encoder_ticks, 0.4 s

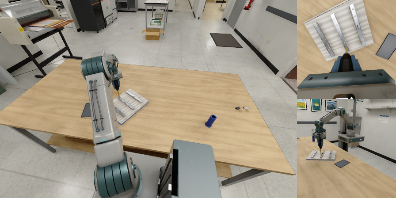R joints 62 54 -10 65 8 63 -22, 312 -598 165, -1 3 -100, 76 65 1, 29. Torso joints 534. Base. Head -80 47. Camera -63 71 785, 12 -67 -73, -98 -17 0
2756,2661,1939,2783,2143,2770,1793,29,534,0,0,2048,1138,2580

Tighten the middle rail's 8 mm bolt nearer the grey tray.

2756,2660,1939,2782,2143,2771,1793,19,534,0,0,2048,1139,2580
